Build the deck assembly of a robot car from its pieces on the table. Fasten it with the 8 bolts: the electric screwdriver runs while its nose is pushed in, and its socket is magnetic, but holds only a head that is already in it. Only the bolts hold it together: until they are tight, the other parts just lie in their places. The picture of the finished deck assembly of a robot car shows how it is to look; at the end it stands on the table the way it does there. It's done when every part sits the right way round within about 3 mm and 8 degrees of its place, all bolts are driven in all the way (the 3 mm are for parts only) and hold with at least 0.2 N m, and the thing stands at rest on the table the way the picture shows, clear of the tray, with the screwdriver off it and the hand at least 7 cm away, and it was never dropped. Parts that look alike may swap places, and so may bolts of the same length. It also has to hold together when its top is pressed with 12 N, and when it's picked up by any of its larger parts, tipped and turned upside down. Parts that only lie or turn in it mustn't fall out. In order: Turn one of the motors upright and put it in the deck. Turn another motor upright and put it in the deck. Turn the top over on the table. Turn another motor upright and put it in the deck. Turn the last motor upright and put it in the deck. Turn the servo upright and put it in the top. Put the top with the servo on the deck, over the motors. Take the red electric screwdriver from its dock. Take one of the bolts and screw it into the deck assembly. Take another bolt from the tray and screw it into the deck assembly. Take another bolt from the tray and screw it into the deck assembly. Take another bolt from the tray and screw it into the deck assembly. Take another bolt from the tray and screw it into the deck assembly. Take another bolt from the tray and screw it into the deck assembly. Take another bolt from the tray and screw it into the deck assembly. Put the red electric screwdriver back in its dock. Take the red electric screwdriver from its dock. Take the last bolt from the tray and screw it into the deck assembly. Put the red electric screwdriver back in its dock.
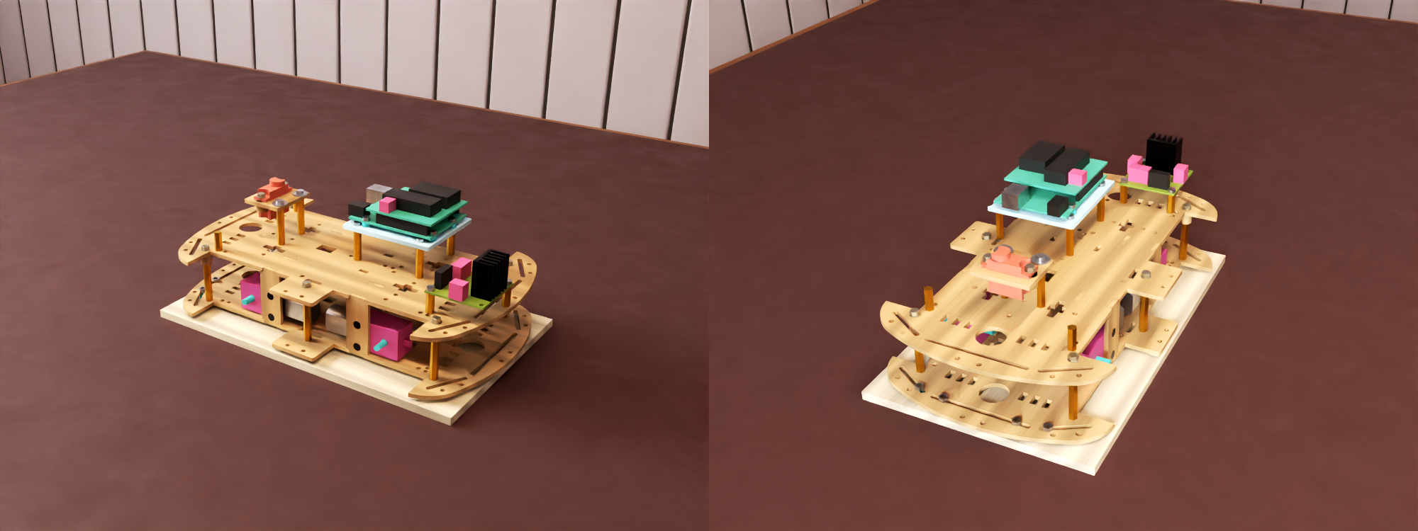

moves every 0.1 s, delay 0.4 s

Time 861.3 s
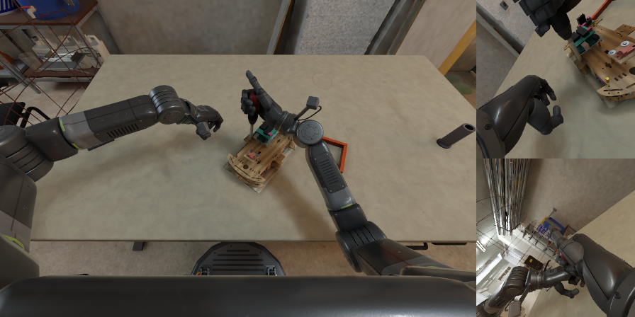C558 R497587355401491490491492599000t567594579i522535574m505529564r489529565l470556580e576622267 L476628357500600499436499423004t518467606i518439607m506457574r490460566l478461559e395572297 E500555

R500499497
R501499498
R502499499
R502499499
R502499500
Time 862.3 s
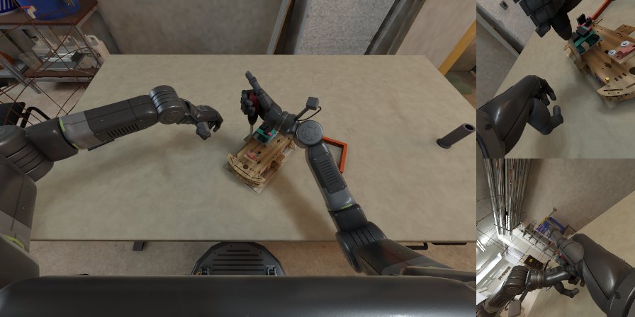C558 R497588355401491490491492599000t567594579i522535574m505529564r489529564l470556580e576622267 L476628357500600499436500423004t518467606i518439607m506457574r490460566l478461559e395572297 E500555

hold
hold
R501498499
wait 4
Re494502498
hold
hold
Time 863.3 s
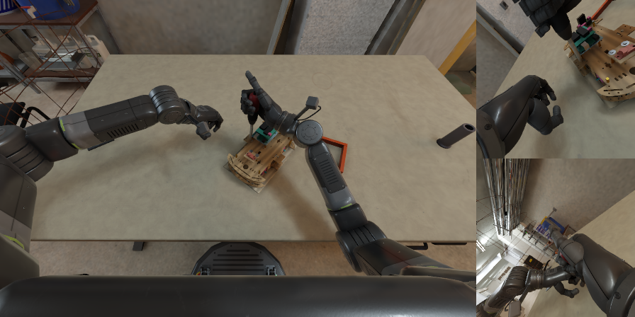C558 R497588355401491490491492599000t567594579i522535574m505529564r489529564l470556580e576622268 L476628357500600499436499423004t518467606i518439607m506457574r490460566l478461559e395572297 E500555

hold
hold
hold
hold
hold
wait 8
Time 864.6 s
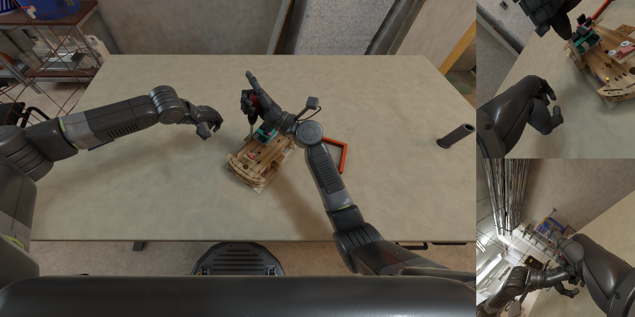C558 R497588355401491490491492599000t567594579i522535574m505529564r489529564l470556580e574623267 L476628357500600499436499423004t518467606i518439607m506457574r490460566l478461559e395572297 E500555

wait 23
R500500499
R500504499
R500507499
R500509499
R500506499
hold
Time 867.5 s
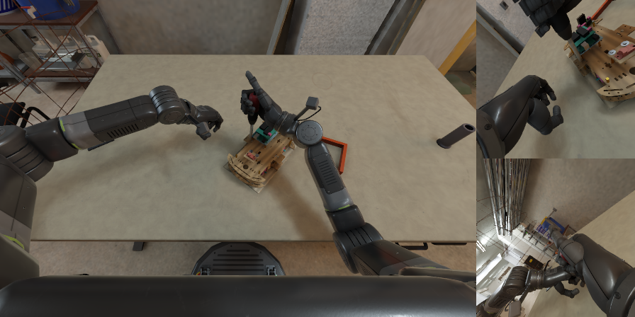C558 R497588355401491490491492599000t567594579i522535574m505529564r489529564l470556580e574623267 L476628357500600499436499423004t518467606i518439607m506457574r490460566l478461559e395572297 E500555

R501503500
R500503500
hold
hold
R501504499
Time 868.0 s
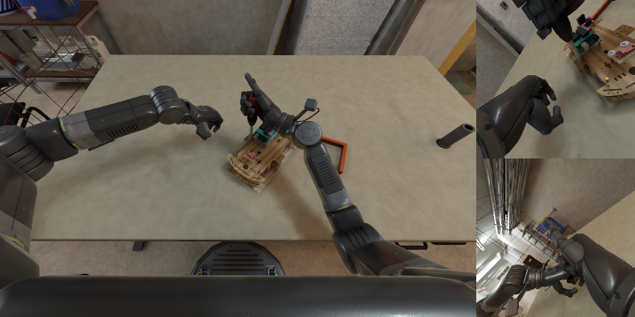C558 R497589355401492490491491599000t567594579i522535574m505529564r489529564l470556580e574623267 L476628357500600499436500423004t518467606i518439607m506457574r490460566l478461559e395572297 E500555

hold
hold
hold
hold
hold
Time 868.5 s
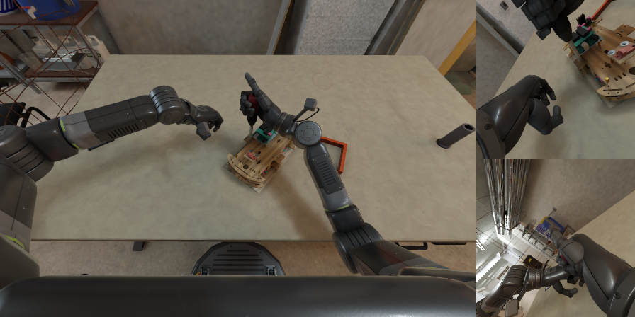C558 R496589355401492490491491599000t567594579i522535574m505529564r489529565l470556580e574623267 L476628357500600499436500423004t518467606i518439607m506457574r490460566l478461559e395572297 E500555

hold
hold
hold
hold
hold
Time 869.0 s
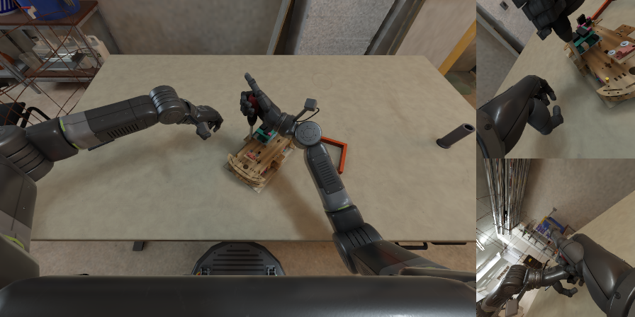C558 R496589355401492490491491599000t567594579i522535574m505529564r489529565l470556580e574623267 L476628357500600499436500423004t518467606i518439607m506457574r490460566l478461559e395572297 E500555

R500504499
hold
hold
hold
hold
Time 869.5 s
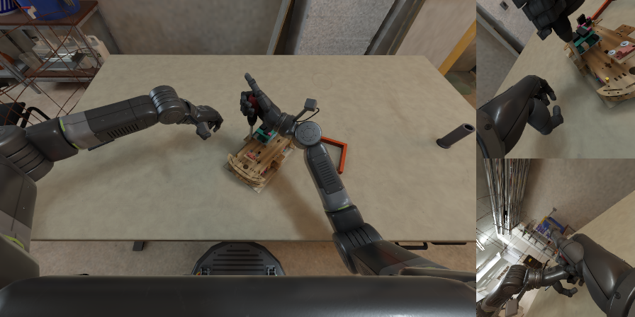C558 R496589355401492490491491599000t567594579i522535574m505529564r489529565l470556580e574623267 L476628357500600499436500423004t518467606i518439607m506457574r490460566l478461559e395572297 E500555

R501504500
hold
hold
hold
hold
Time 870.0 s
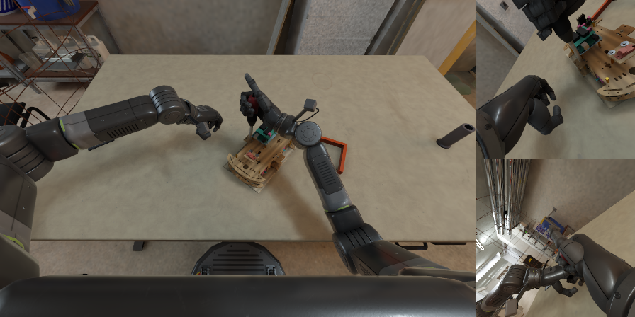C558 R496589355401492490491491599000t567594579i522535574m505529564r489529565l470556580e574623267 L476628357500600499436500423004t518467606i518439607m506457574r490460566l478461559e395572297 E500555

hold
hold
hold
hold
Ri500500498m500501497r500502497
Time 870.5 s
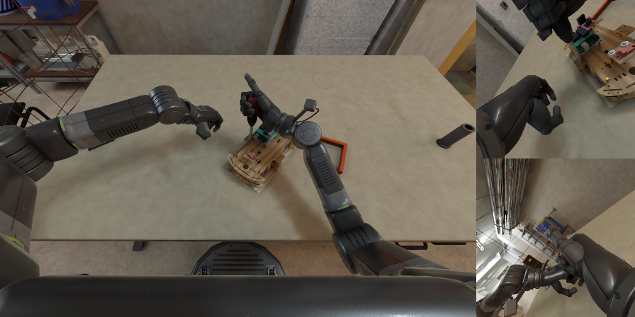C558 R496590355401492490491491599000t567594579i522535574m505529564r489529565l470556580e574623267 L476628357500600499436500423004t518467606i518439607m506457574r490460566l478461559e395572297 E500555

Ri500500498r500502497
Re493504495
R501501499
R501486499
R502470500
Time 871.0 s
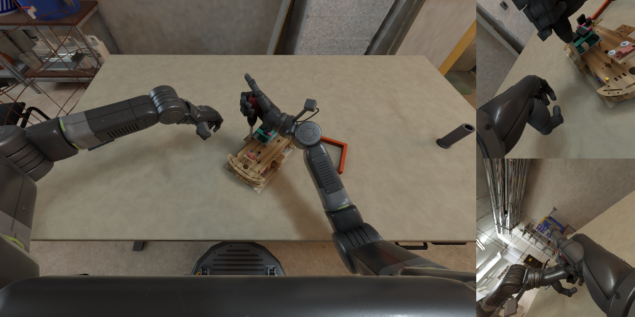C558 R496590355401492490491491599000t567594579i522535574m505529564r489529564l470556580e574623267 L476628357500600499436500423004t518467606i518439607m506457574r490460566l478461559e395572297 E500555

R503466500
R502476499
R501487498
hold
R500498499 L500499499
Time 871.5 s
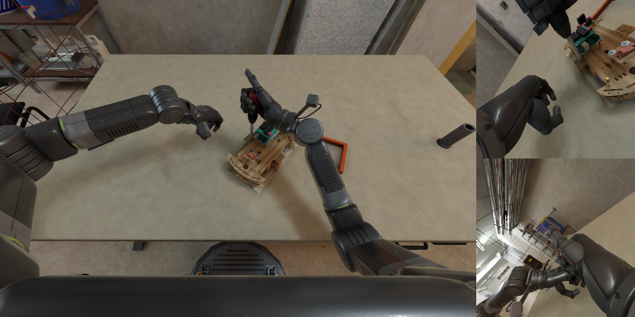C558 R497584355401492490491492599000t567594579i522534573m505529563r489529564l470556580e574623268 L476628357500600499436499423004t518467606i518439607m506457574r490460566l478461559e395572297 E500555

hold
hold
hold
hold
hold
hold
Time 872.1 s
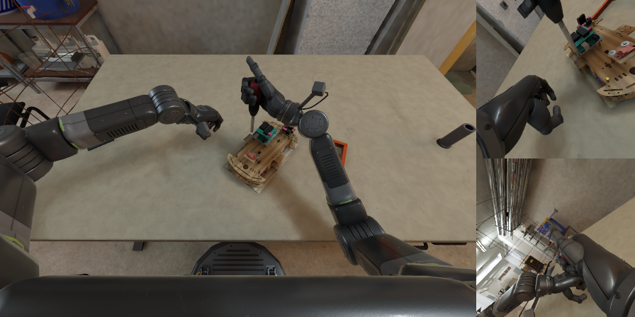C558 R497578355401491490491492599000t567594579i522534573m505529563r489528564l470556580e575621271 L476627357500600499436499423004t518467606i518439607m506457574r490460566l478461559e395572296 E500555

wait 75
L500499499
R504489499 L491500500500495500500
R509476500 L477502502500489500500
R521468500500502499500 L462502504500482500500e482497484
R533469500500504499500 L452502506500478500500t500501500
R544477500500506500500 L447503507500475500500
R550488500500507500500 L445504506500474501500
R552496500500507500500 L446504506500475501500
R554498500501508500500 L445504506500475501500
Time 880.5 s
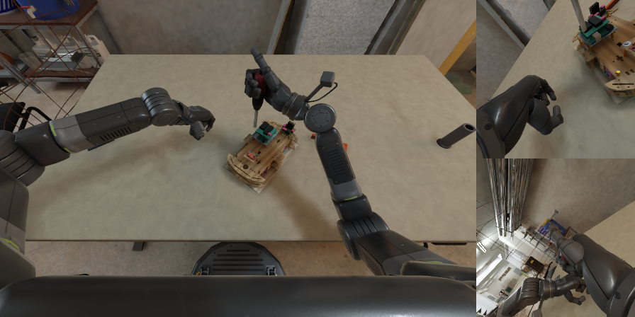C558 R501571355401491491492492599000t567594579i522534573m505529563r489528564l470556580e578619273 L468629358500600499447499415004t518467606i518439607m506457574r490460566l478461559e391572293 E500555

R554499500500508500500 L445505505501474500500e486496484
R553499499500508500500 L445505505501474500500
R553499499500508500500 L446504505500474501500
R554499500500508499500 L445504505500474501500
R553500500500508499500 L447504504500475500500
